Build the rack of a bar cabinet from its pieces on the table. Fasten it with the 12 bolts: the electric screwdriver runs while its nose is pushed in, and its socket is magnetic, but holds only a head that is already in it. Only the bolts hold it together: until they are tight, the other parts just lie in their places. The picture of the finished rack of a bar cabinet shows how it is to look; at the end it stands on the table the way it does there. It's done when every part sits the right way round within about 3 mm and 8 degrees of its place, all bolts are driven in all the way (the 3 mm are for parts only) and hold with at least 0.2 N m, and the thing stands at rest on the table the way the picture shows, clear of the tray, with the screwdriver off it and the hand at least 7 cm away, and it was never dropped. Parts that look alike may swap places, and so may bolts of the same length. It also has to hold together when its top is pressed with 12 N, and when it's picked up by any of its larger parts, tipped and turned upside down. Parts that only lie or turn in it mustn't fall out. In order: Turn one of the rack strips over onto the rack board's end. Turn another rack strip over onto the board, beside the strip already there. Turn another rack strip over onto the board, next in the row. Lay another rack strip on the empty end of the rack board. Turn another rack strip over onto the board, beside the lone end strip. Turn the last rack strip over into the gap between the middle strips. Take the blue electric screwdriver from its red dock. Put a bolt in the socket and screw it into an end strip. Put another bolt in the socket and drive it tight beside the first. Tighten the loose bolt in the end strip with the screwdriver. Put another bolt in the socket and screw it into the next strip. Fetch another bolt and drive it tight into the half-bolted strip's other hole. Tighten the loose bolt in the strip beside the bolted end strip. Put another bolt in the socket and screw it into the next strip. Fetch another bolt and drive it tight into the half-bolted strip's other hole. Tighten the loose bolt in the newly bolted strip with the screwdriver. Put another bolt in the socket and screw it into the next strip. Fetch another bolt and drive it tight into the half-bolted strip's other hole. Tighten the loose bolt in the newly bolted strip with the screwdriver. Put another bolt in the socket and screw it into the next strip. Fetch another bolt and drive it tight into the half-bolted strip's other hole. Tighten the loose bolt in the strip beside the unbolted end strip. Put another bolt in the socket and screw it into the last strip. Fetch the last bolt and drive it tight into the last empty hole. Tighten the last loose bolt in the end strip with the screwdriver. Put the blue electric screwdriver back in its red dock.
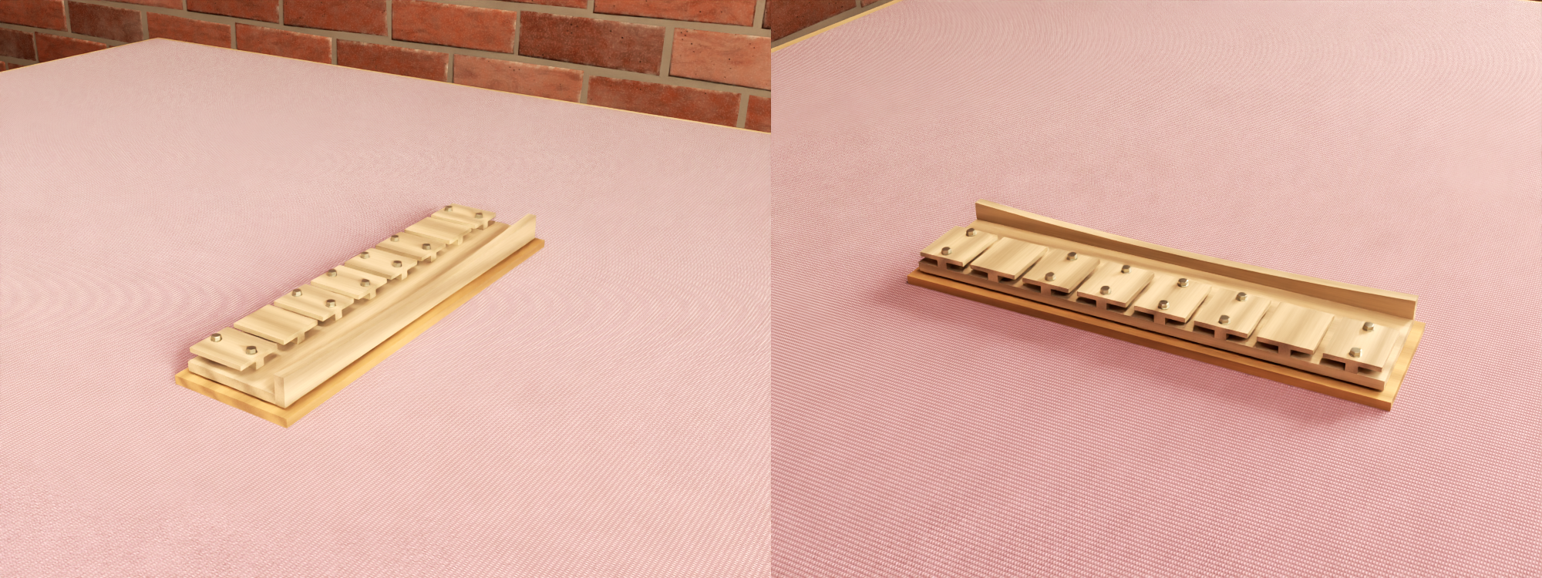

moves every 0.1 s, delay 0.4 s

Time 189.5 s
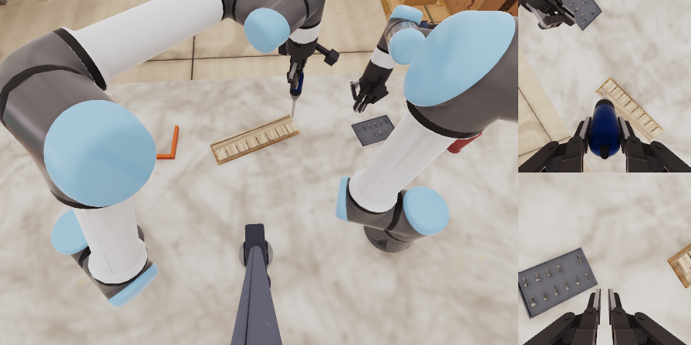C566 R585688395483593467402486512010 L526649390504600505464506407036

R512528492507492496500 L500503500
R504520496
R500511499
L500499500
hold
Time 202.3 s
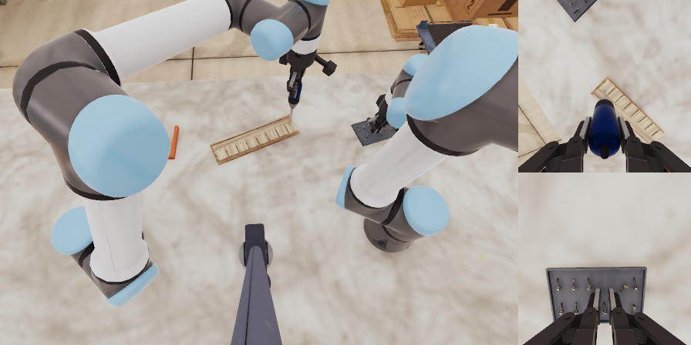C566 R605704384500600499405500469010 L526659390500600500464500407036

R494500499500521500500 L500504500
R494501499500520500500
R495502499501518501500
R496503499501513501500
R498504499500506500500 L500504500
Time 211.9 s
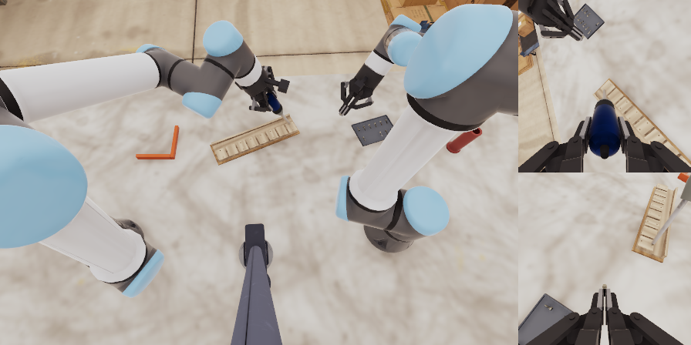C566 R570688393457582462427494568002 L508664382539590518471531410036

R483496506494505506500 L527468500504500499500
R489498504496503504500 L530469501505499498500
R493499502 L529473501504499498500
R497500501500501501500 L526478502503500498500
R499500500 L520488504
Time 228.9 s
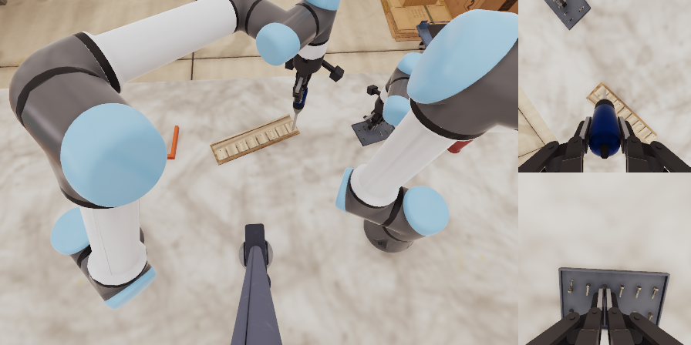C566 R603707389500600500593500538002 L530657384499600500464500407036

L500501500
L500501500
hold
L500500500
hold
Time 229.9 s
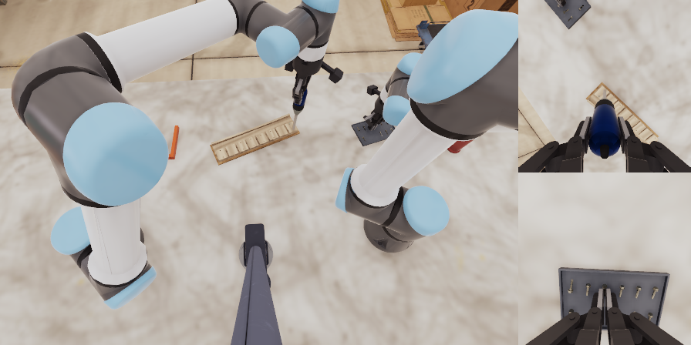C566 R603707389500600500593500538002 L530659384499600500464500407036

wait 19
R500499500 L500501500
R500495500 L500503500
R499490500 L500504500
R498485500501499501500 L500504500
R493482499503495504500 L500504500
R487480497505491507500
R479482496506489509500
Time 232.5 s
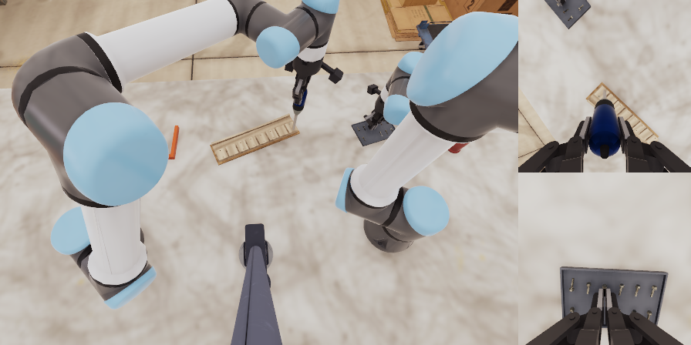C566 R603706389500600500593500538002 L530659384499600500464500407036

R474485496507487511500
R473488496508486512500 L500504500
R473491496509486512500
R474493496509486512500
R474494496508485512500
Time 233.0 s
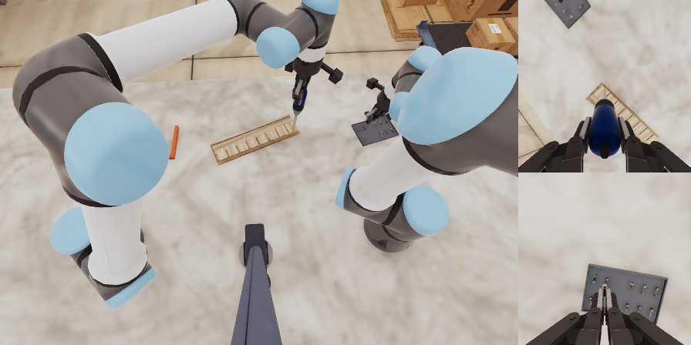C566 R596696388489599508586506550002 L530660384499600500464500407036

R474494495508485513500
R474495494509486513500
R474496495509486512500 L500504500
R475496496508485512500
R475496496508485512500
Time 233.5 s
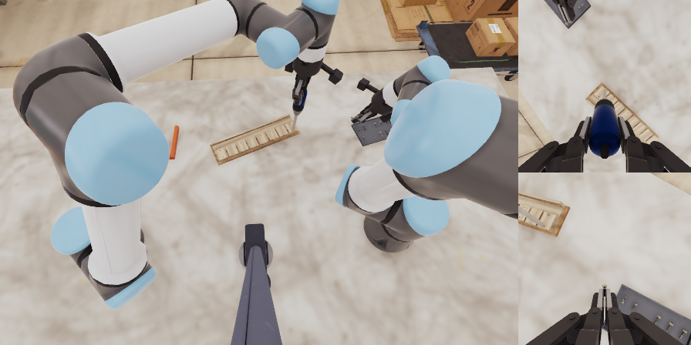C566 R581691386464592517567512574002 L530660384499600500464500407036

R475495495509486512500
R473494494509486513500
R472494494508486512500
R473494494507486511500 L500504500
R475494495507488510500
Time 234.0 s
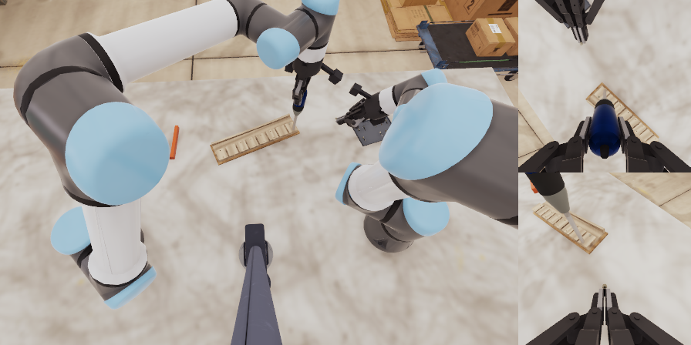C566 R567689383441579518541511590002 L530660384499600500464500407036

R478495496505491508500
R482496496504493506500
R488497497503495504500
R493498498
R496499499500499502500
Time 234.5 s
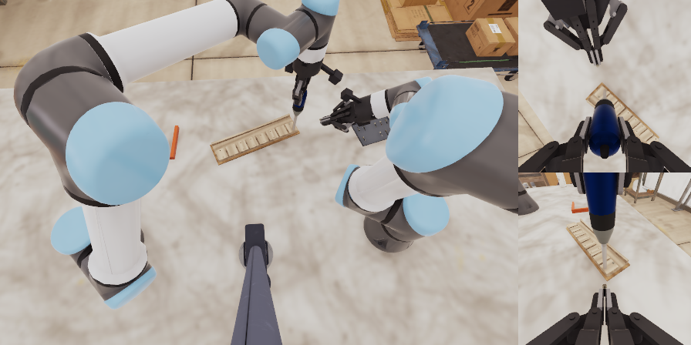C566 R553685379423563512517503599002 L530660384499600500464500407036

hold
hold
L500504500
hold
L499503500
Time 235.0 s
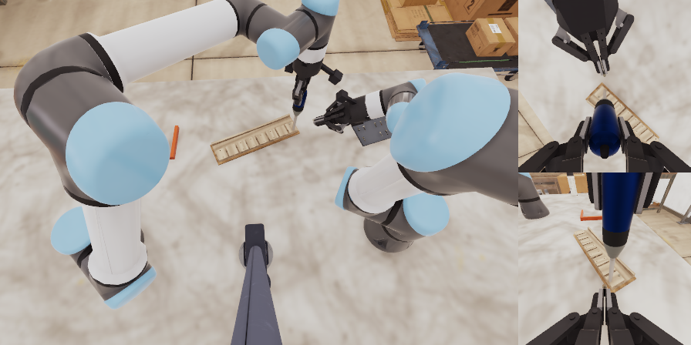C566 R548684378419558509511500599002 L530660384499600500464500407036

hold
L500503500
hold
hold
hold
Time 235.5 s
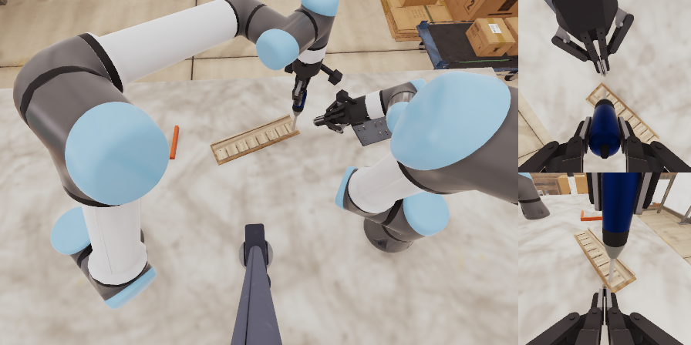C566 R548684378419558509511500599002 L530661384499600500464500407036

L500503500
hold
hold
L500503500
L500504500
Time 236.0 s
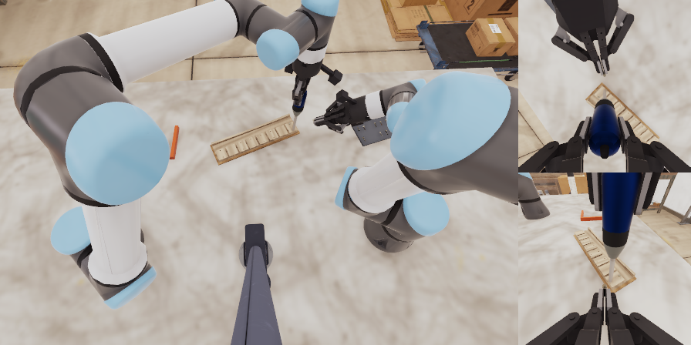C566 R548684378419558509511500599002 L530661384499600500464500407036

hold
L500504500
hold
hold
hold
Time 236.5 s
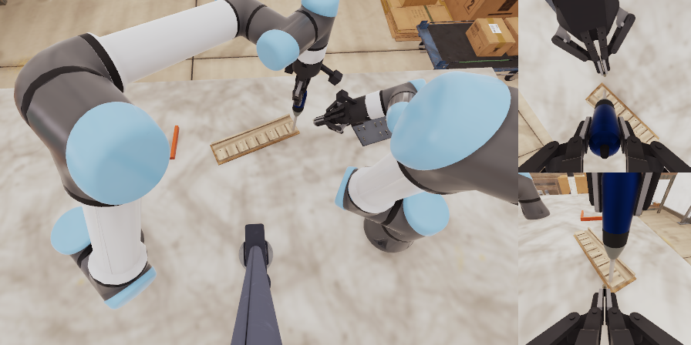C566 R548684378419558509511500599002 L530661384499600500465500406036

hold
hold
hold
hold
hold
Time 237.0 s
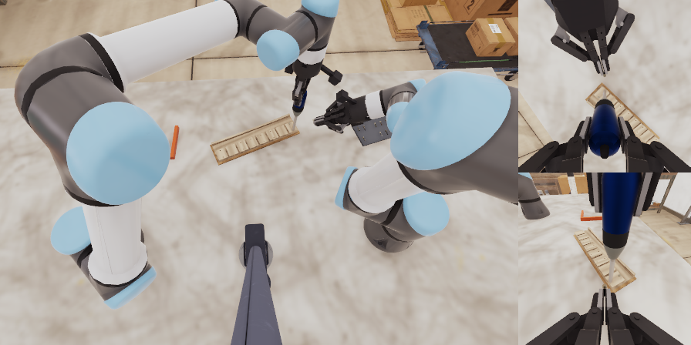C566 R548684378419558509511500599002 L530661384499600500464500407036

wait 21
L499503499
L496500498501500498500
L492499497502500495500
L487500495503500493500
L485501494504500491500
L483501493504500491500
R500500500500500499500 L483503492504500491500
L483504492504500491500
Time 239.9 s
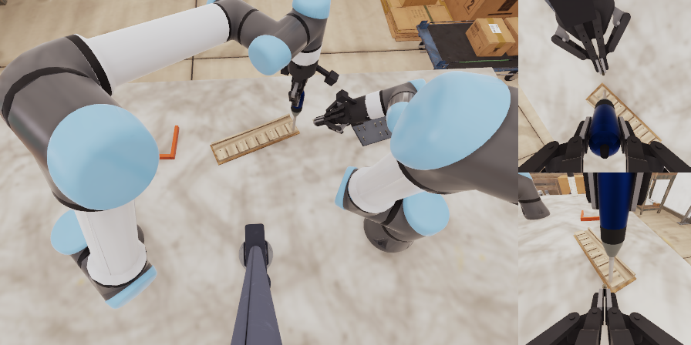C566 R548684378419558509511500599002 L527661383505600502464504407036

L483505492504500491500
L484506493504500492500
L485506494504500493500
L487506495503500494500
L490503496502500495500
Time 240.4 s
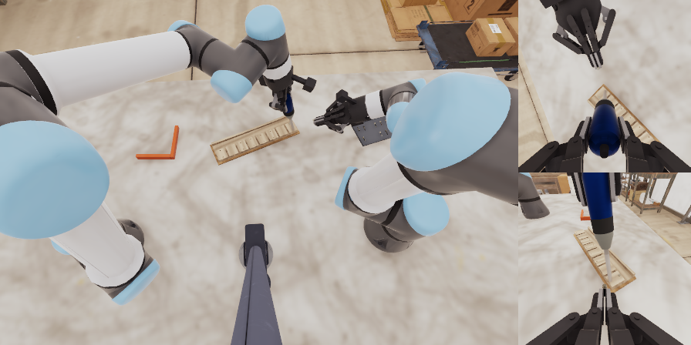C566 R548684378419559509511500599002 L518662379526596512467521408036

L493498497
L499492500499500502500
L507483506497500508500
L515479513494500514500
L524480522492500519500
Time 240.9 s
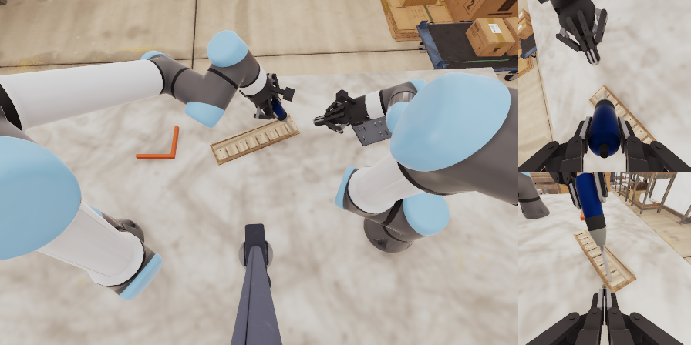C566 R548684378419559509511500599002 L511664376541590518471532410036

L530486527490500521500
L528494526491500519500
L523501522494500514500
L512505512497500507500
L503505504
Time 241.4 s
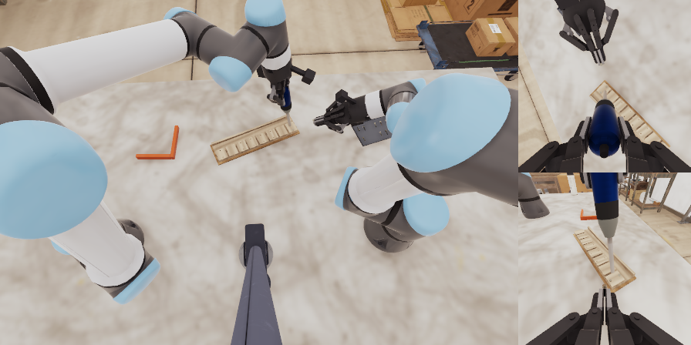C566 R548684378420559509511500599002 L519656383517598508465514407036

R500500500 L500503501
hold
hold
hold
hold
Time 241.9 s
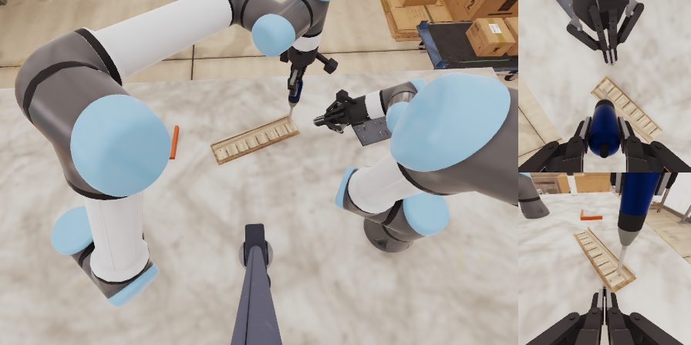C566 R548684378420559509511500599002 L526658390499600500464499407036

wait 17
L500499500
L501501500
L503502501
L503503501
L501502501
L500502500
L500503500
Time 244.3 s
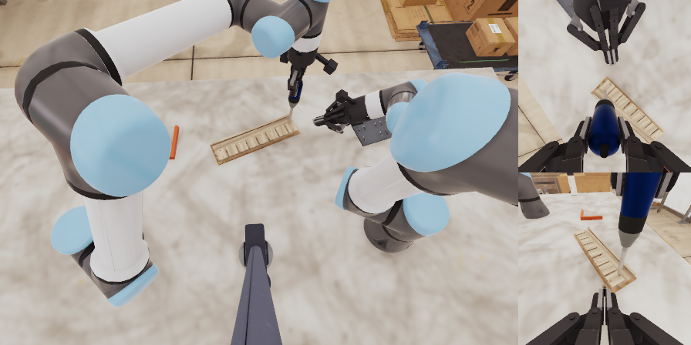C566 R548684378420559509511500599002 L526658390499600500464500407036

L500505500
L500506500
L500505500
hold
L499504500
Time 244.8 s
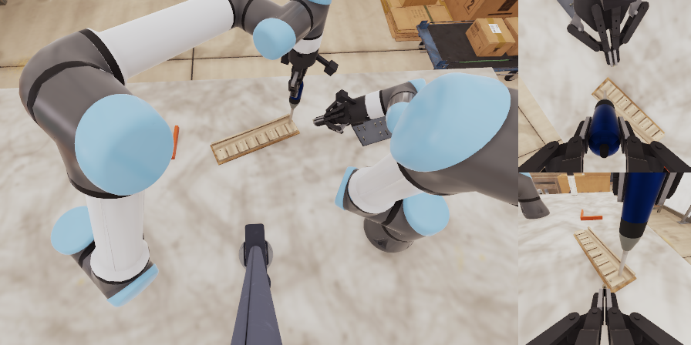C566 R548684378420559509511500599002 L527659391499600500464500407036

hold
L500504500
hold
L500504499
L500504499
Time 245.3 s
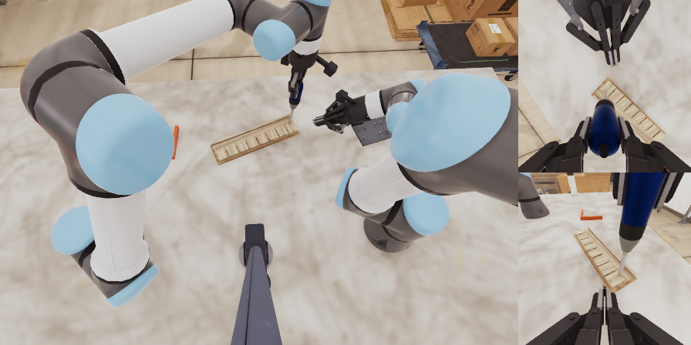C566 R548684378420559509511500599002 L527660391500600500464500407036

hold
hold
hold
hold
L500504500
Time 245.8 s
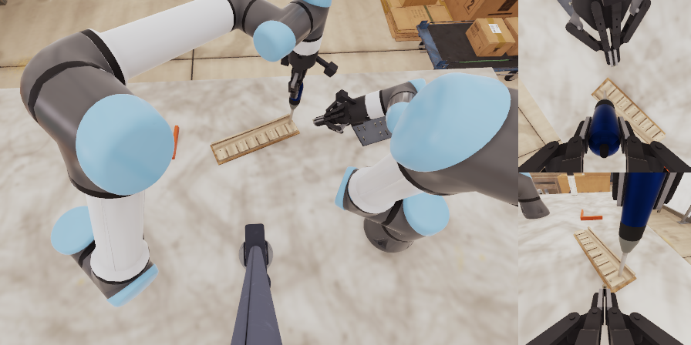C566 R548684378420559509511500599002 L527661391499600500464500407036

hold
hold
L500504500
hold
L500504499
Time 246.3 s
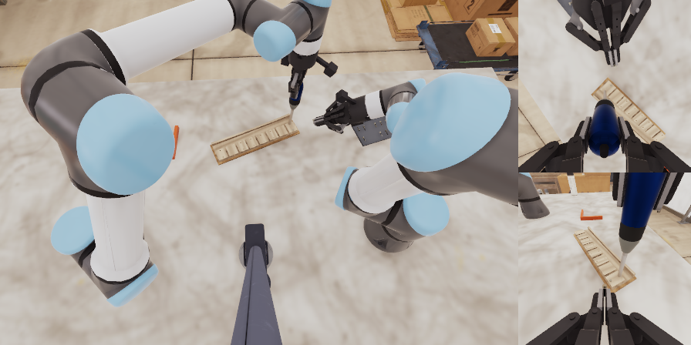C566 R548684378420559509511500599002 L527661391499600500464499407036

L500504499
hold
L500505500
hold
hold
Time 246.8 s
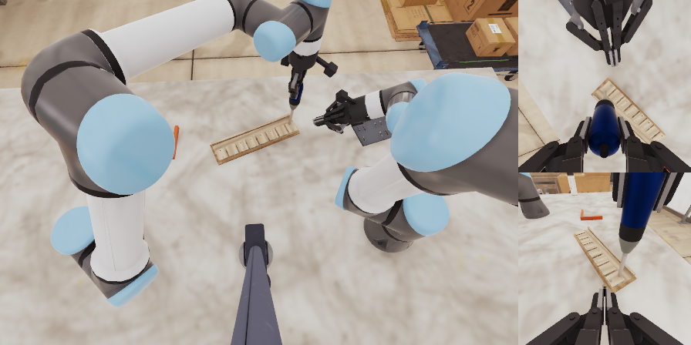C566 R548684378420559509511500599002 L527661391499600500464500407036

hold
hold
hold
hold
hold
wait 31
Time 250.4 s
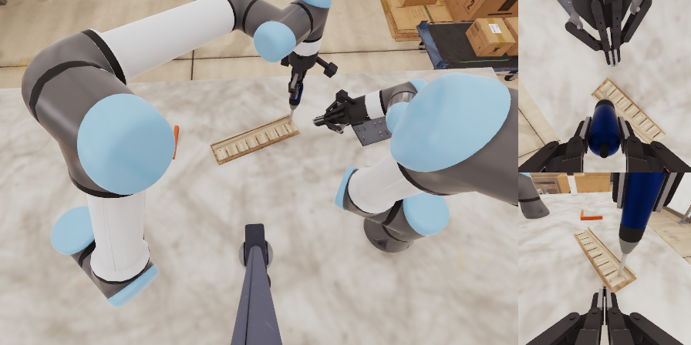C566 R548684378420559509511500599002 L527661391499600500464499407036

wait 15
L498503499500500499500
L495500498501500497500
L491500495502500494500
L486501493504500492500
L483502492504500490500
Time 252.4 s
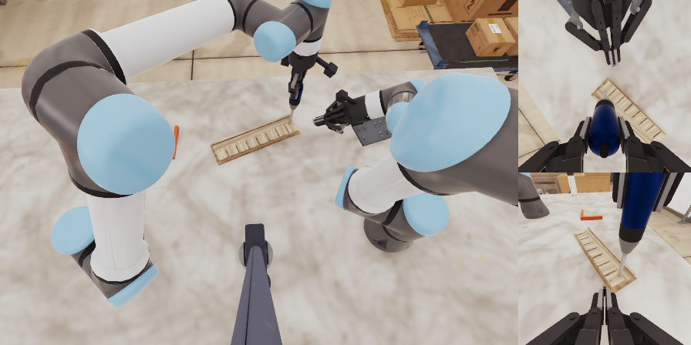C566 R548684378420559509511500599002 L527661391499600500464500407036

L482502492504500490500
L482503492504500491500
L483504492504500491500
L483505493504500491500
L483506493504500491500
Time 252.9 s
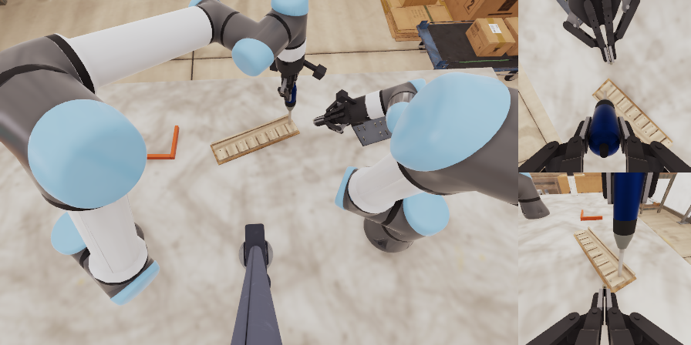C566 R548684378419559509511500599002 L522661388513599506465510407036

L485506493504500492500
L487506494503500494500
L491502496502500497500
L493496497
L497487498499500500500
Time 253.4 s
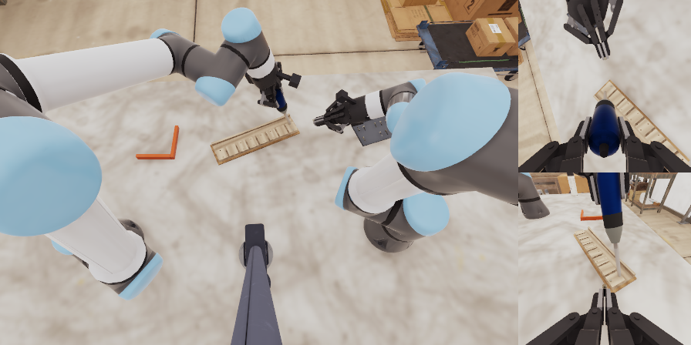C566 R548684378419559509511500599002 L512663384535593515469527409036

L500478499497500499500
L504472500494501498500
L510466501492502496500
L515464502490503495500
L516464503488503495500
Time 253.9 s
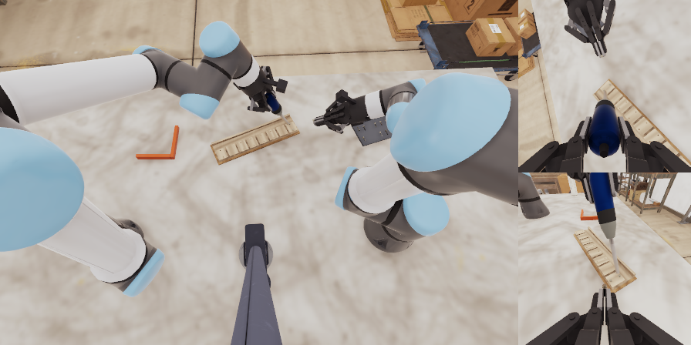C566 R548684378420559509511500599002 L507662381541589518471532410036

L516470502490502496500
L516478499493502497500
L514488497496501498500
L509498498
L504503499
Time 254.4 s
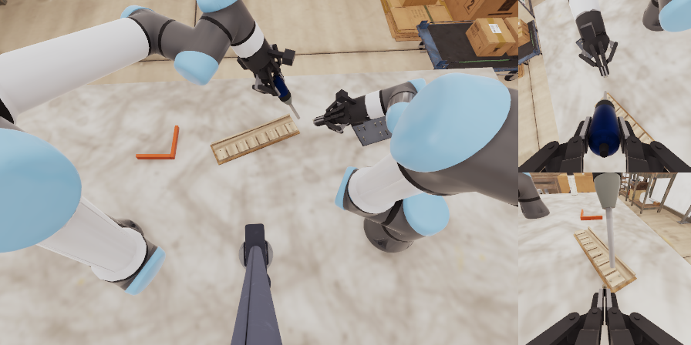C566 R548684378420559509511500599002 L513645382547588502469519407036

L501502500
hold
hold
hold
hold
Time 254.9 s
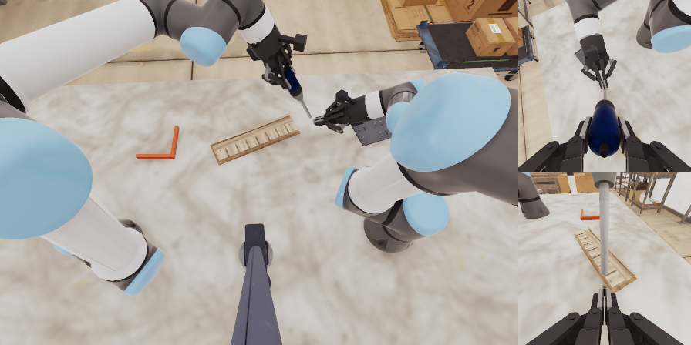C566 R548684378420559509511500599002 L519640381549587495468513406036

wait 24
L501500500
L505503499
L507505499
L505504499
L502502500
L501502500
L501502500
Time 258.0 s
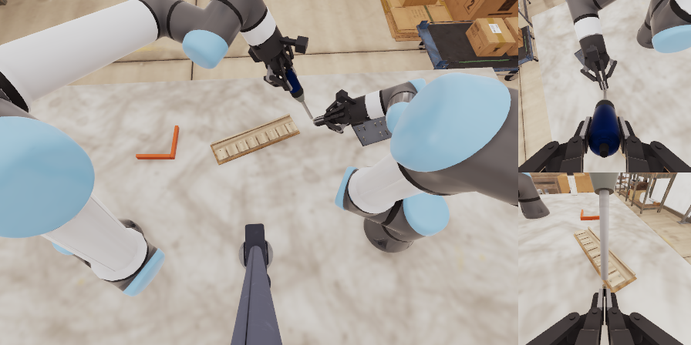C566 R548684378420559509511500599002 L520641381549587495468513406036

L502502500
L502503500
R500499500 L503504500
L503505499
hold
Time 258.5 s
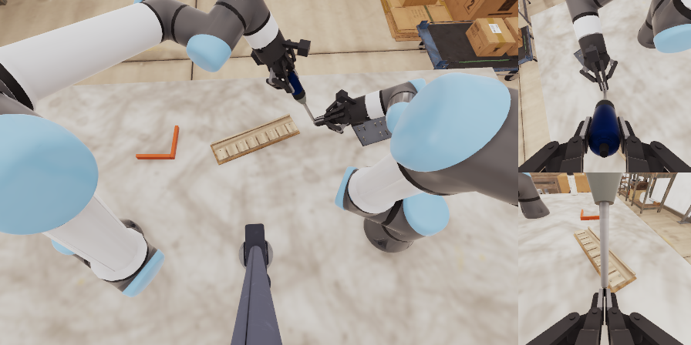C566 R548684378420559509511500599002 L522643381550587495468513406036

hold
L501503500
L501501500
L499498500
L498497500
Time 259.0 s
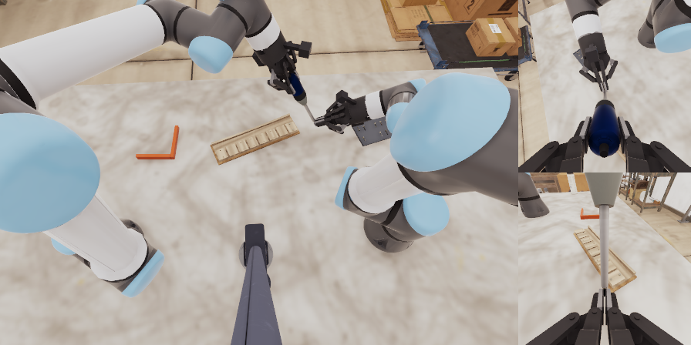C566 R548685378420559509511500599002 L523644381550587495468513406036

L499498500
hold
hold
hold
hold
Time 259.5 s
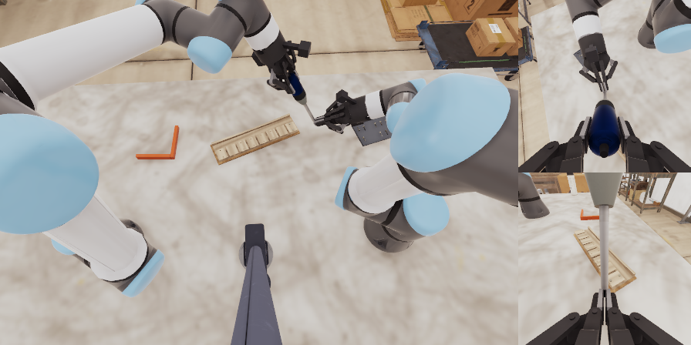C566 R548684378420559509511500599002 L522644381550587495468513406036

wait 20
R500500500500500500514
R500500500500500500504
R501500500
R503498499
R506496499 L499499500
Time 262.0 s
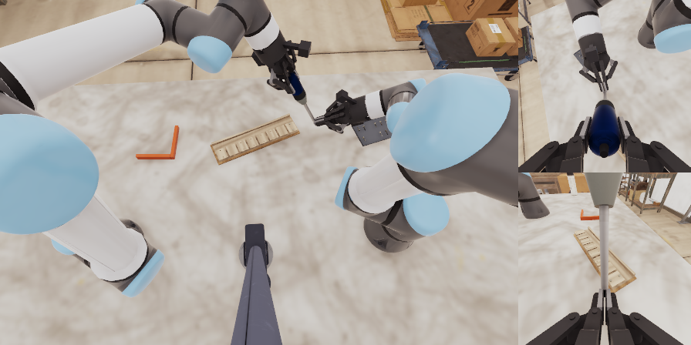C566 R548684378420559509511500599002 L522643381550587495468513406036

R508494499 L496500500
R513495500499501499500 L493501501500500501500
R522498500497505496500 L491501501500500502500
R531501500494510492500 L490501501500500504500
R535504499490515487500 L489501501501500507500
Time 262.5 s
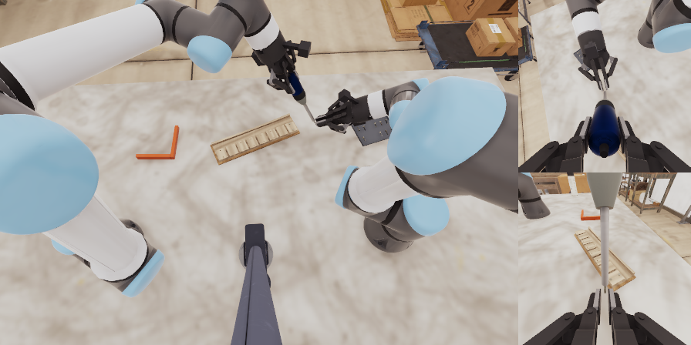C566 R550683378420559509511500599010 L522643381549587495468513406036

R536507499488519483500 L489502502501500510500
R533509499487521481500 L490501502501500512500
R531509498487521480500 L491502502501500514500
R530509498487521481500 L492502501502500514500
R530509498487521481500 L493503501502500514500
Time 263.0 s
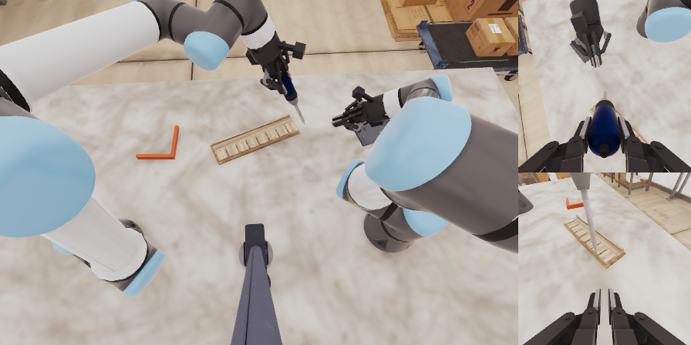C566 R565683378431571515529508595010 L516645381542591496467511406036

R530510498487521480500 L492505502502500514500
R530512499487521480500 L492509502501500512500
R531517499487522481500 L493512501501500510500
R529522499489519483500 L495514500501500507500
R522527499492514486500 L498513499501500504500
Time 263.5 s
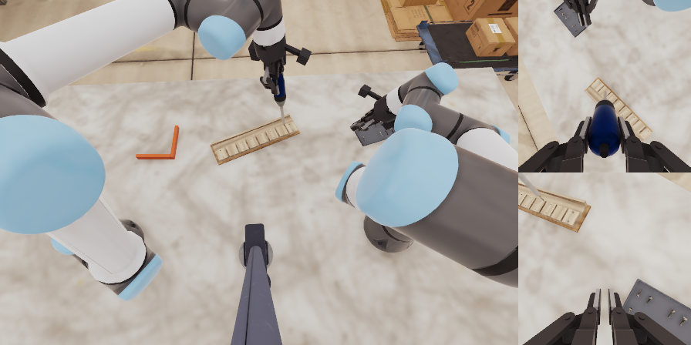C566 R582688377466593515567512573010 L512647382517599499465505406036

R513528499495509491500 L499511500
R505521499498504496500 L500508500
R500513500 L500504500
R499506500500500499500
R500502500
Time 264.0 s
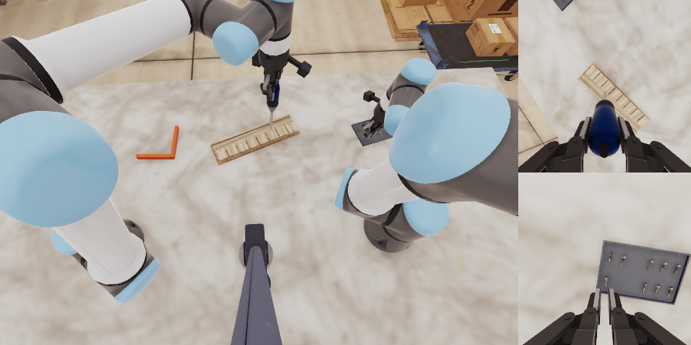C566 R596700376497600501589502546010 L509654382502600500465501406036

hold
hold
hold
hold
hold
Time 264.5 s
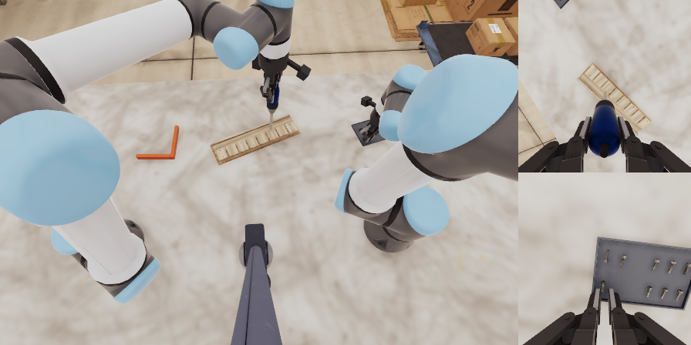C566 R597705376500600500590500544010 L509656382503600500465501406036

hold
hold
hold
hold
hold
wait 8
